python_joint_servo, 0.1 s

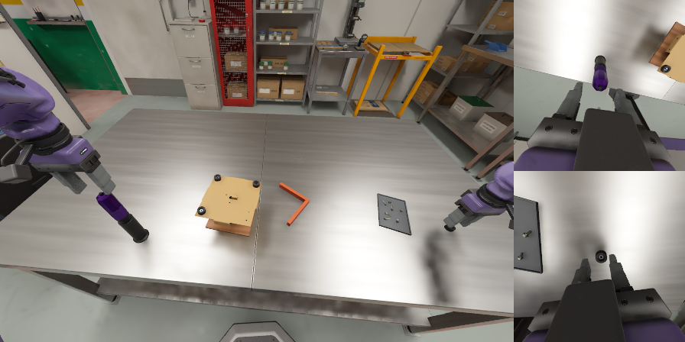R joints 144 89 29 72 -56 -101 13, 413 -666 43, 1 0 -100, 0 -100 0, 36. L joints 164 -19 -34 107 50 -84 -19, 431 365 253, 0 0 -100, -6 -100 0, 60. Torso joints 630. Base. Head -3 45. Camera 131 -4 589, 71 -3 -71, -5 -100 0
right.servo_j([2.512, 1.552, 0.507, 1.252, -0.974, -1.754, 0.228])
right.gripper.move(0.036)
left.servo_j([2.855, -0.330, -0.593, 1.874, 0.876, -1.468, -0.330])
left.gripper.move(0.060)
torso.move(0.630)
base.move(0.000, 0.000, 0.000)
head.move(-0.046, 0.786)

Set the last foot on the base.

right.servo_j([2.492, 1.533, 0.492, 1.233, -0.957, -1.725, 0.203])
head.move(-0.049, 0.786)
